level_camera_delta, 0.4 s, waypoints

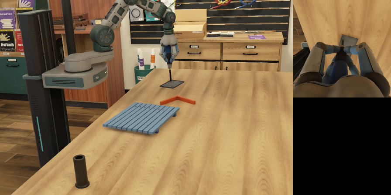R 119 493 2159, 0 100 -1, 46 -1 -89, 24, tips 0 -22 155, 20 0 155, 0 21 155, -21 0 155. Base. Camera 1400, -2 32 95, 100 5 0

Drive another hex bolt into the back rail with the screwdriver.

R498499501501515500485t499520489i472501482m495468479r533501478 B500500500
